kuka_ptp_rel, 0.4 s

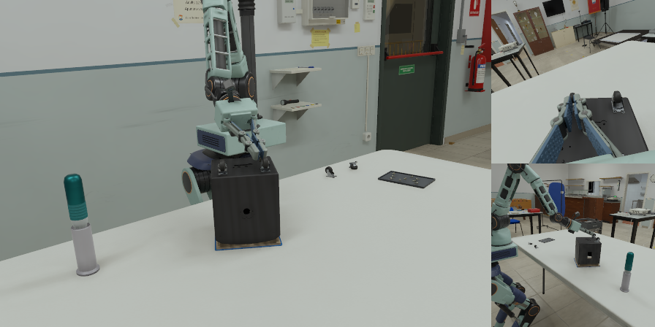R joints 55 22 15 129 -37 -38 13, 550 -309 973, 88 -23 -41, -25 -97 0, 6. Torso joints 280. Base. Camera 1296 -863 1216, -79 55 -28, 58 81 -5

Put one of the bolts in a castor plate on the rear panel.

PTP_REL {A1 -0.33, A2 5.99, A3 -1.49, A4 2.29, A5 4.23, A6 -14.44, A7 -7.79}
GRIP(0.0)
